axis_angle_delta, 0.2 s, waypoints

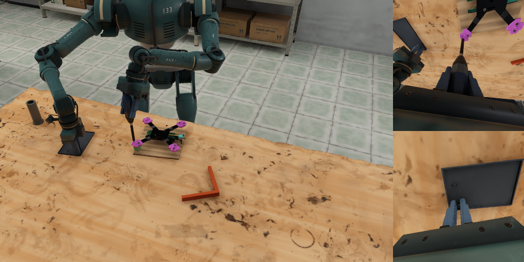R 536 -304 17, 0 0 -100, -100 6 0, 10. L 555 -77 204, 36 -26 -89, 58 82 0, 34. Base. Camera 1518 139 905, -77 3 -63, 3 100 0

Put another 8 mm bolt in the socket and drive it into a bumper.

right position: 0.0 0.0 0.0; gripper: 1.0
left position: 0.0 0.0 0.1; rotation: 0.10 0.15 -0.98 0.1; gripper: 0.0
base: 0.0 0.0 0.0
